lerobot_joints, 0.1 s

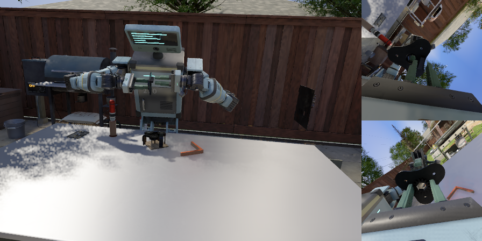R joints 104 49 -76 113 -20 28 -44, 466 -17 347, 0 100 0, 86 0 -52, 42. L joints 84 41 -45 110 129 -43 72, 482 37 372, 0 -100 1, 50 1 87, 24. Torso joints 395. Base. Camera 1736 172 522, -96 0 -28, -2 100 5
{"right_j1.pos": 103.9, "right_j2.pos": 48.9, "right_j3.pos": -76.1, "right_j4.pos": 113.4, "right_j5.pos": -20.3, "right_j6.pos": 27.8, "right_j7.pos": -43.9, "right_grip.pos": 38, "left_j1.pos": 84.4, "left_j2.pos": 41.4, "left_j3.pos": -45.1, "left_j4.pos": 110.5, "left_j5.pos": 129.4, "left_j6.pos": -42.7, "left_j7.pos": 71.6, "left_grip.pos": 22, "t1.pos": 395.0, "forward.pos": 0.0, "left.pos": 0.0, "turn_left.pos": 0.0}

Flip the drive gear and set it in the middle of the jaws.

{"right_j1.pos": 103.7, "right_j2.pos": 48.9, "right_j3.pos": -75.8, "right_j4.pos": 113.5, "right_j5.pos": -20.1, "right_j6.pos": 27.8, "right_j7.pos": -44.1, "right_grip.pos": 29, "left_j1.pos": 85.3, "left_j2.pos": 40.1, "left_j3.pos": -46.5, "left_j4.pos": 110.8, "left_j5.pos": 127.8, "left_j6.pos": -41.2, "left_j7.pos": 73.0, "left_grip.pos": 22, "t1.pos": 395.1, "forward.pos": 0.0, "left.pos": 0.1, "turn_left.pos": 0.0}
